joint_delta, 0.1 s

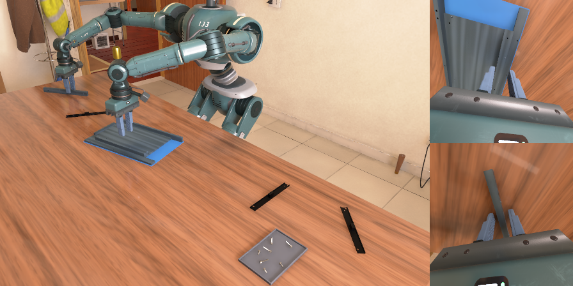R joints 94 60 -112 71 -82 72 64, 507 -464 26, 1 0 -100, 82 58 0, 31. L joints 102 23 -117 65 -71 75 144, 584 178 86, 0 0 -100, 95 30 0, 29. Torso joints 299. Base. Camera 1096 1151 647, -60 -62 -50, -73 69 2

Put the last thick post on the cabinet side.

R493497500494500493498469
